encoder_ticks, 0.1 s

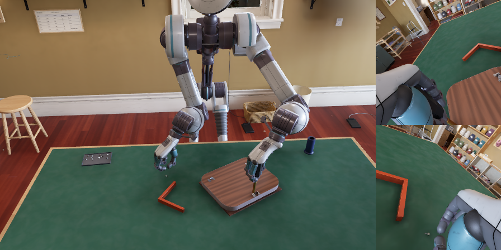R joints 27 -17 5 119 -46 -89 39, 599 -250 792, 3 -1 -100, 51 -86 2, 0, tips 24 45 133, 27 72 135, 8 55 92. L joints 65 28 -30 91 58 -79 -18, 801 139 917, -2 -2 -100, -65 76 0, 22, tips 22 -36 153, 34 -78 154, 8 -79 154. Torso joints 475. Base. Camera 1793 -144 1795, -85 0 -53, 2 100 -3
2350,1849,2103,3402,1525,1031,2493,0,24,45,133,27,72,135,8,55,92,2793,2372,1705,3078,2708,1146,1843,22,22,-36,153,34,-78,154,8,-79,154,475,0,0,2048

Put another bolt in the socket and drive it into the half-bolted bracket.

2350,1849,2103,3401,1525,1031,2493,0,24,45,133,27,72,135,8,55,92,2803,2372,1706,3081,2712,1134,1850,8,23,-63,144,32,-67,150,8,-66,149,476,0,0,2048
